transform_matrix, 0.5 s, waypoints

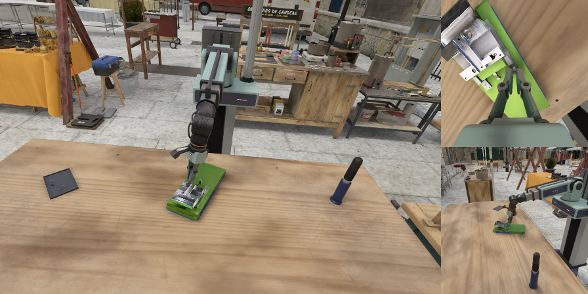R 598 -83 66, 11 -16 -98, -79 -62 1, 6. Base. Camera 1270 -1 686, -82 3 -57, -1 100 8
matrix: 0.605 -0.788 0.114 0.598 -0.771 -0.615 -0.164 -0.083 0.199 0.011 -0.980 0.066; gripper: 0.006
base: 0.000 0.000 0.000

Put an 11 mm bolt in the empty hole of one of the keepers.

matrix: 0.604 -0.789 0.114 0.599 -0.772 -0.615 -0.162 -0.083 0.198 0.010 -0.980 0.061; gripper: 0.000
